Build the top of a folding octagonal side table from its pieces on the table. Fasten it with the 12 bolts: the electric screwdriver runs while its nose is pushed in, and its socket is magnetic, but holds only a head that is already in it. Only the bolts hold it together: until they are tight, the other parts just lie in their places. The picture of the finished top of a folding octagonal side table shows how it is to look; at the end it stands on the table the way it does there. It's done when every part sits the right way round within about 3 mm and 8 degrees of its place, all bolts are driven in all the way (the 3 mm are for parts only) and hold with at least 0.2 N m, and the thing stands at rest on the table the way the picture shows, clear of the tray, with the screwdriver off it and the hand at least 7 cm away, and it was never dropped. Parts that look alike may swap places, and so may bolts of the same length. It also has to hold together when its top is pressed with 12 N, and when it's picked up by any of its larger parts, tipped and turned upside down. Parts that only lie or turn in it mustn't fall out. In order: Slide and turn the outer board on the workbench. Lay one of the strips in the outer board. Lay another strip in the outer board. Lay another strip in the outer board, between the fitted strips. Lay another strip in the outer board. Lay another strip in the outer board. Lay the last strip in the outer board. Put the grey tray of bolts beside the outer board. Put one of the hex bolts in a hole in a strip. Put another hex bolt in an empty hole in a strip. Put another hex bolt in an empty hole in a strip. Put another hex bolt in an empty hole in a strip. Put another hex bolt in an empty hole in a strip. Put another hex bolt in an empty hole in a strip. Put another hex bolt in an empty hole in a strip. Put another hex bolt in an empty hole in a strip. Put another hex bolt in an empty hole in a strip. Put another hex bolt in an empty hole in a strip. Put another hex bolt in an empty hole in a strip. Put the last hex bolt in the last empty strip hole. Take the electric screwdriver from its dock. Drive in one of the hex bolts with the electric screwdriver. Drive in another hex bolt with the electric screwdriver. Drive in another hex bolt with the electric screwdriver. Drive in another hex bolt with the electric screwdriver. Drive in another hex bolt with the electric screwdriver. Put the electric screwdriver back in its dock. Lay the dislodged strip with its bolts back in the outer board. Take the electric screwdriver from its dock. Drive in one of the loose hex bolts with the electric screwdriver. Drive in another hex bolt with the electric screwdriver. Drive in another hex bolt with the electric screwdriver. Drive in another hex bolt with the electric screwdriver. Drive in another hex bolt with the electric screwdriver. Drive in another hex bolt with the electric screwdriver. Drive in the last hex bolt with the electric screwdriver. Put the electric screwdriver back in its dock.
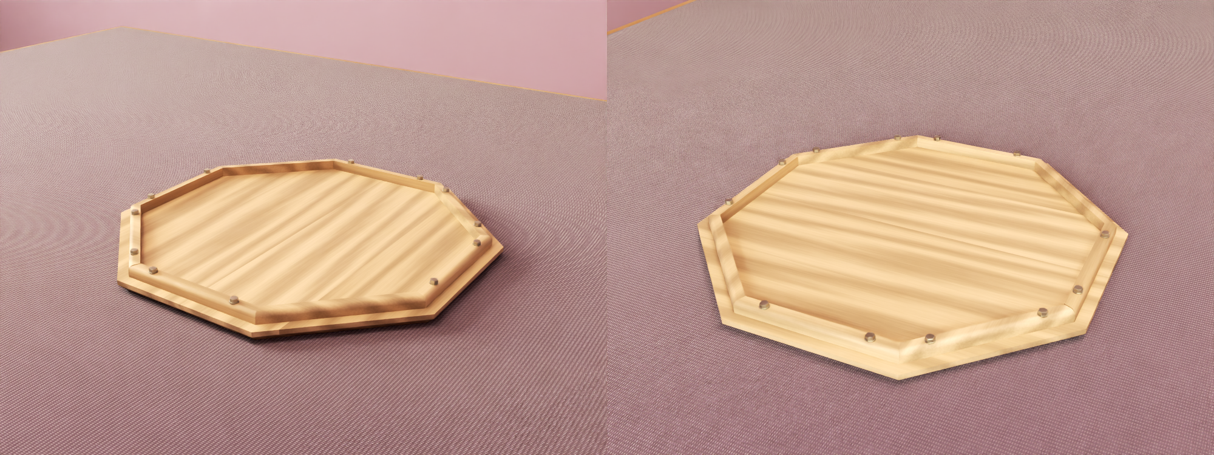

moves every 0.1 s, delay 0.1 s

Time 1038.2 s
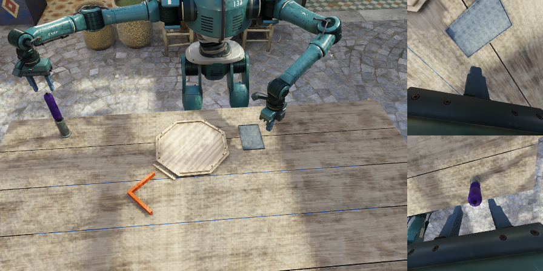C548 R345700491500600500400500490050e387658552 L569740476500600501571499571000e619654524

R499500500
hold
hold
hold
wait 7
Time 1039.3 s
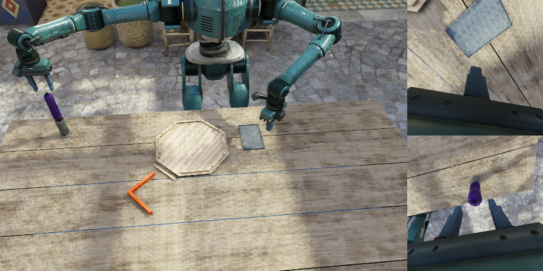C548 R345700491500600500400500490050e388658552 L569740476500600501571499571000e619654524

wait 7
R503501499500500500483
R507502499500499500500
R514505498500498500500
R523508497500497500500
R532511494500495500500
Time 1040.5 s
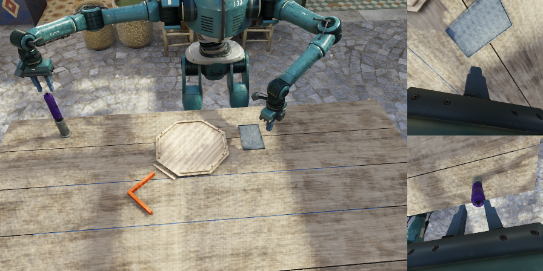C548 R350702490500600500401500488033e386659555 L569740476500600501571499571000e619654524

R540513493500494500500
R546514492500494500500
R549514491500493499500
R549514491500493499500
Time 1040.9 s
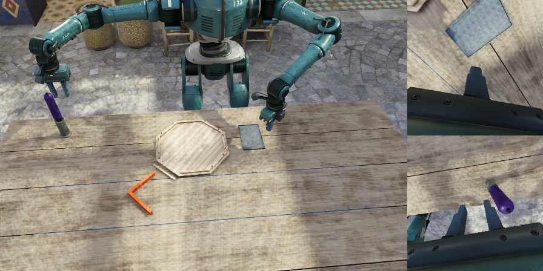C548 R369708486499600500402500479033e385659560 L569740476500600501571499571000e619654524

R548515489500493499500
R547515489500494500500
R547515489500493500500
R547515490500493499500
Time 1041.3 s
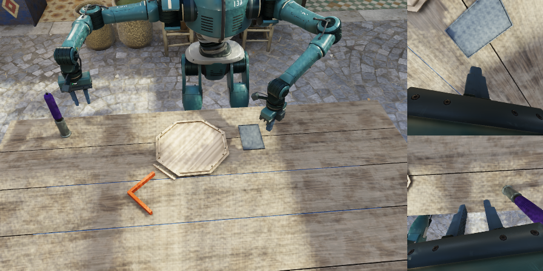C548 R386713482499600500404499471033e386661558 L569740476500600501571499571000e618654524

R547516490500493499500
R547516490500494500500
R547516491500493500500e506502481
R547515491500493500500
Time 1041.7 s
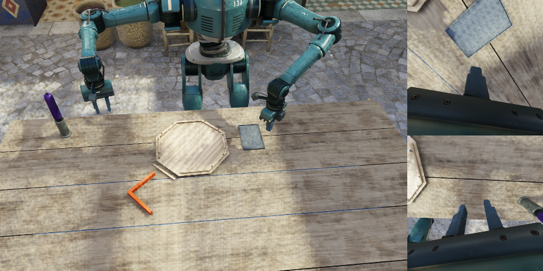C548 R406720478499600500408500461033e388662551 L569740476500600501571499571000e619654524

R547513491500493499500
R548514491500493499500
R548514491500493500500
R547515491500494500500
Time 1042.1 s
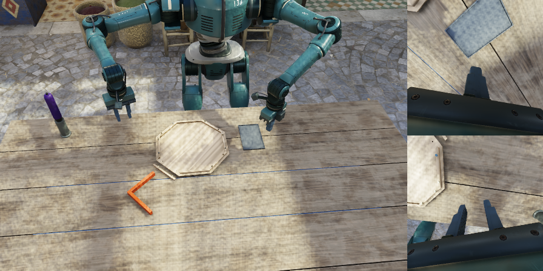C548 R426726475500600500412500452033e393665541 L569740476500600501571499571000e618654524

R547514491500494500500e517506472
R546514490500493500500
R547514489500493500500
R548515490500493499500
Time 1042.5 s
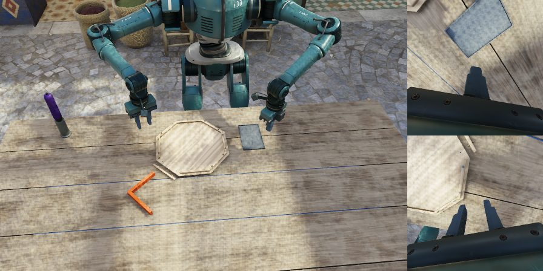C548 R449733470500600501418500443033e401668528 L569740476500600501571499571000e619654524

R548515491500493499500
R547514491499494500500
R546515492499494500500
R547516492500493500500
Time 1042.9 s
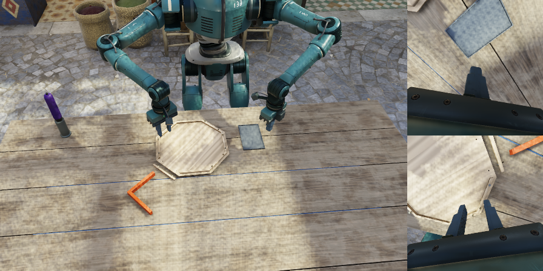C548 R469739466500600500424500435033e413673517 L569740476500600501571499571000e619654524

R547516491500493500500
R548515491500493500500
R548515491500493500500
R549514491499493500500
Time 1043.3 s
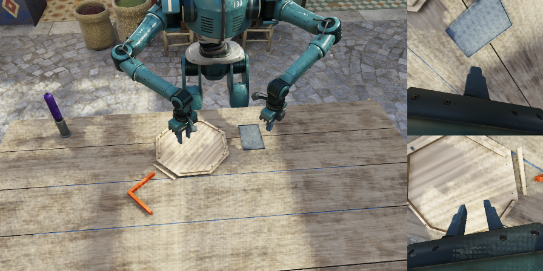C548 R486745463500600501430500429033e430678508 L569740476500600501571499571000e619654524

R549514491499494499500
R545513491499494499500
R537512493500495500500
R527509495500496500500
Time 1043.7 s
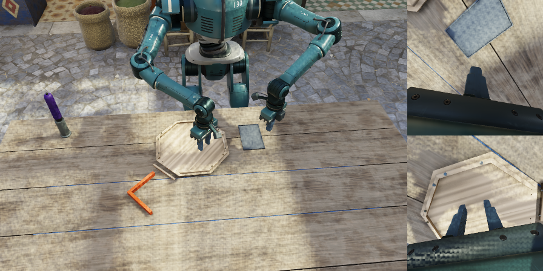C548 R507751459500600501437500422033e448681504 L569740476500600501571499571000e619654524

R517506497
R509503497499499500500
R503501499499499500500
hold
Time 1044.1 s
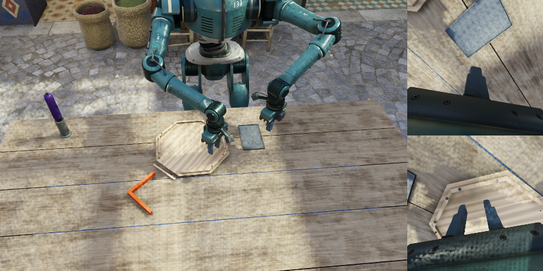C548 R512753458499600500439500421033e453682503 L569740476500600501571499571000e619654524

hold
R500500499
hold
hold
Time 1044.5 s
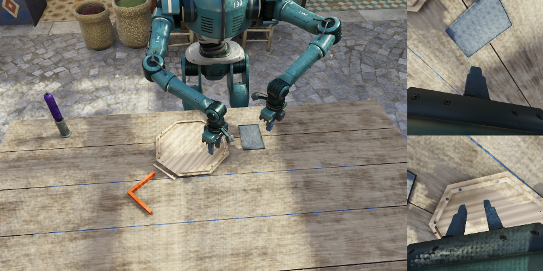C548 R512753458500600500439500421033e453682503 L569740476500600501571499571000e619654524

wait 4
B501498500
B502494500
B504488500
B506482500
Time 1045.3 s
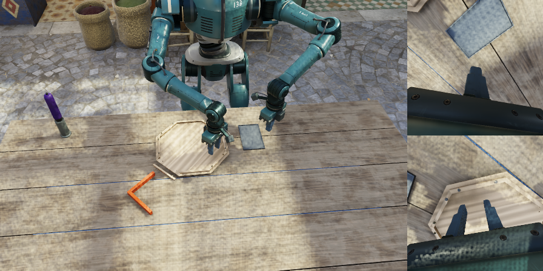C548 R510753457499600500439500421033e450682502 L567740475499600501571500571000e616654523

B508477500
B509472500
B511469500
B512466500
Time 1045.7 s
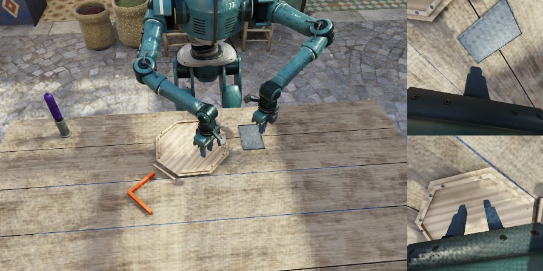C548 R501753453499600500439500421033e440682497 L558740471499600501571500571000e606654519

B512464499
B512462499
B513462500
B513463500
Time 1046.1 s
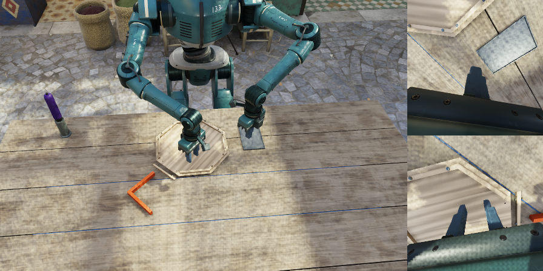C548 R486753447500600500439500421033e425682491 L543740464500600501571499570000e591654512

B512465500
B511468500
B510471500
B508475500
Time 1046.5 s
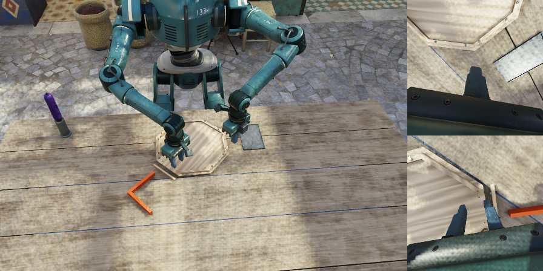C548 R472753440500600500439500421033e411682485 L529740458500600501571499571000e577654506

B506480500
B505486500
B503491500
hold
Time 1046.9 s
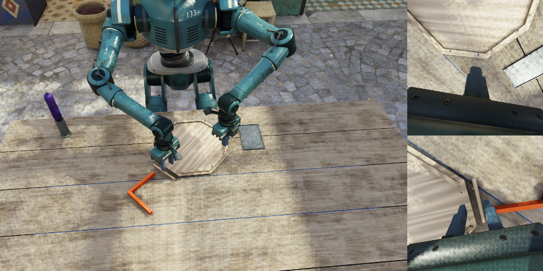C548 R464753437500600500439500421033e405682482 L521740454500600501571499570000e571654503

hold
hold
hold
hold
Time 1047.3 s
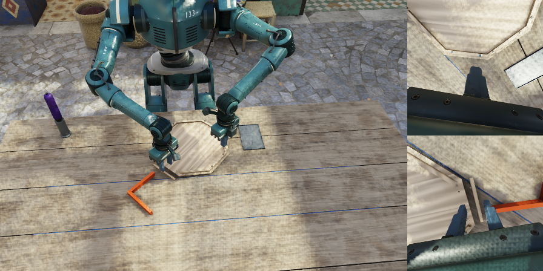C548 R464753437500600500439500421033e405682482 L521740454500600501571499570000e571654503

hold
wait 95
R500500500500500500480
R500502500
R501505499
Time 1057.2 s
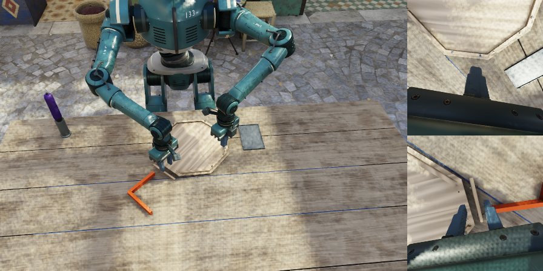C548 R464753437500600500439500421026e405682482 L521740454500600501571499570000e571654503

R501506499
R501506499
R500506499
R500506499
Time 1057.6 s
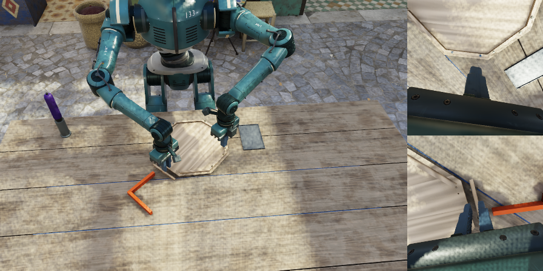C548 R464756436500600500439500421013e406683482 L521740454500600501571499570000e571654503

R501505499501500499500
R501505499
R501506499
R501506499
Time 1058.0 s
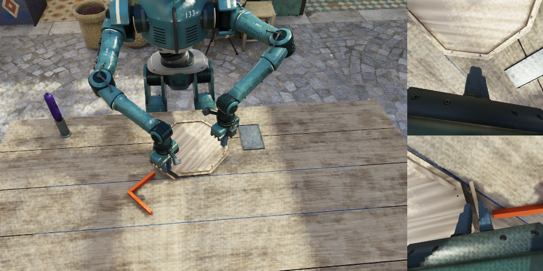C548 R465758436500600501439501421013e407685483 L521740454500600501571499570000e571654503

R500506499
R500506499500499500500
R501506499
R501506500
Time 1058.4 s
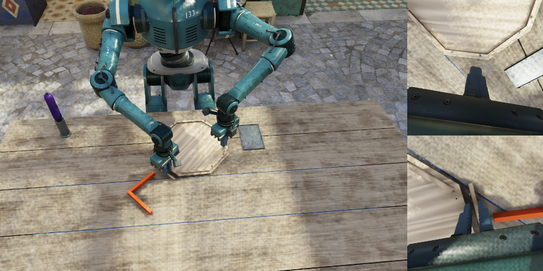C548 R465760436500600501440501420013e409686483 L521740454500600501571499570000e571654503

R500506500
R500506500
R500506500
R500506500
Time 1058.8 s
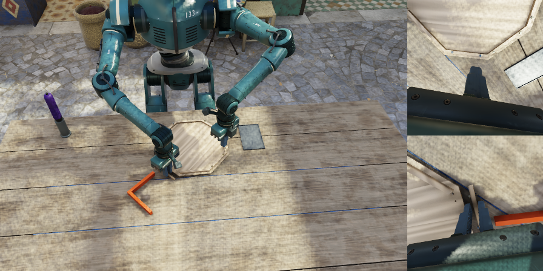C548 R465763436500600501440501420013e409687483 L521740454500600501571499570000e571654503

R500506500
R500505500
R500503500
hold
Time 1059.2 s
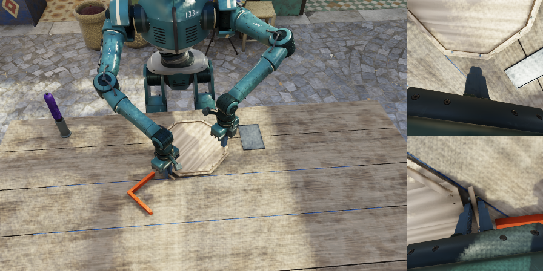C548 R465765436500600501440501420013e410688484 L521740454500600501571499570000e571654503

hold
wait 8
R500500500500500500486
hold
hold
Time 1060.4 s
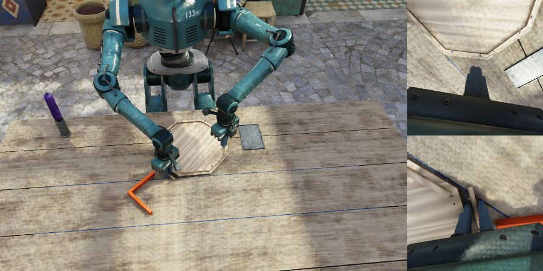C548 R465765436500600501440501420008e410688484 L521740454500600501571499570000e571654503

hold
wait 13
R500499500 L499500500500501501530
R500495500 L496498500499503503500
R500489500500501499500 L491494501498505506500
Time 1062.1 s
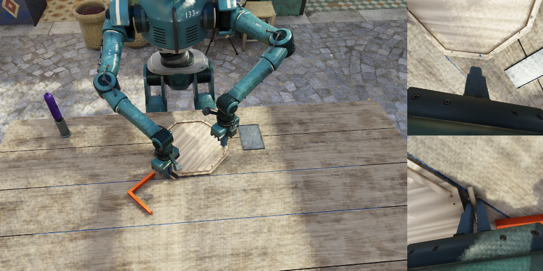C548 R465764436500600501440501420008e410688483 L520740454498600501572501569009e571655503

R502480503501503497500 L482489503497511512500
R504473506502507494500 L474484505495516518500
R510469513505515487500 L466479506492520523500
R515468519507522480500 L461475507490523526500
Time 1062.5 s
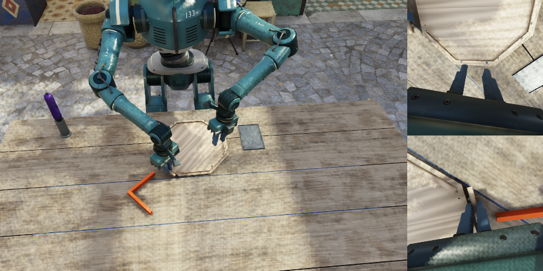C548 R467756437507600502434507425008e403685483 L512735456479598497581519555030e577657508

R518468522509526476500 L458473508488524527500
R519469523512526475500 L458474508487523527500
R519469523514525475500 L461479506486520525500
R518470522515524476500 L466486504488516521500
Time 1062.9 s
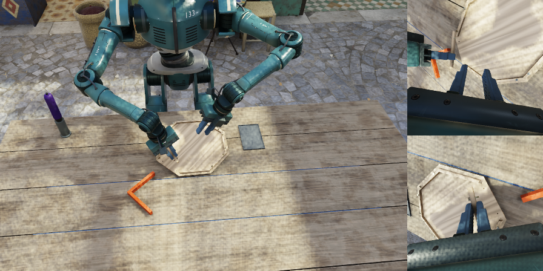C548 R474742446542591507420540456008e388688488 L494723459442581494579558521030e582665512

R515472519514521479500 L474497503493510512500e496514497
R512477515512516483500 L482506501497504505500
R508484510508511488500 L490507499
R505489506505506493500 L496504499
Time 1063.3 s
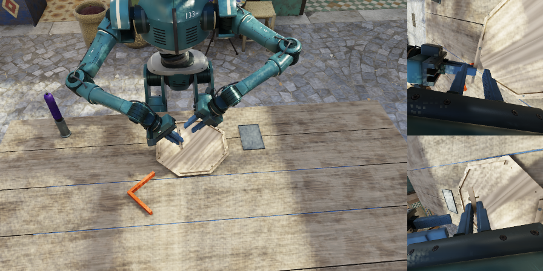C548 R480731454567574507427568487008e380693493 L484723459430571495571570506030e580669511

R502496503503503497500 L499502499
R501499501
L500501500
hold
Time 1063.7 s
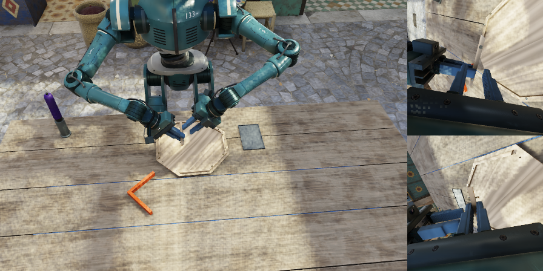C548 R481730455571571506430571493008e379693494 L483723459430571495571570506030e580670511

hold
hold
hold
hold
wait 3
